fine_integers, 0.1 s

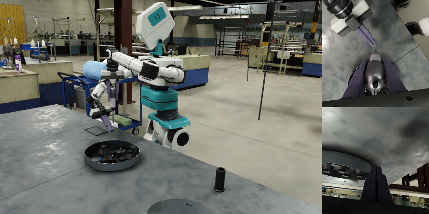R 417 76 835, -22 77 -60, -96 -26 1, 2. L 413 103 1039, 1 0 -100, -98 20 -1, 36. Base. Camera 932 1531 1409, -49 -83 -27, -86 50 3
41746,7586,83529,-19156,14666,9632,157,41300,10287,103917,-19825,24266,-30,3565,0,0,0

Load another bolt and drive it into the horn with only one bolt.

41615,8405,83640,-18903,14076,10152,0,41316,9727,104195,-19827,24277,-97,42,-8,11,5
